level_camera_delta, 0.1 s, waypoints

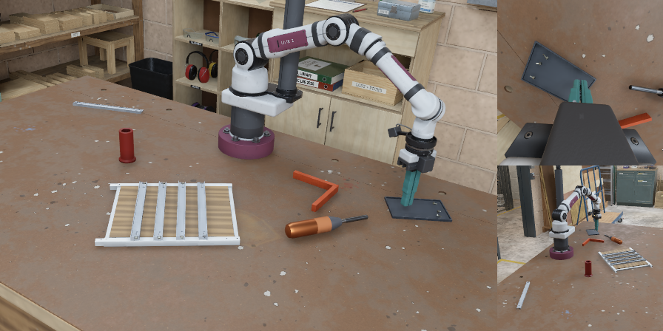R 429 647 1113, 0 100 0, -90 0 -44, 2. Camera 690, 3 46 89, 100 -6 0

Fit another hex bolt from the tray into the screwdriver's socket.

R481497491500457501498
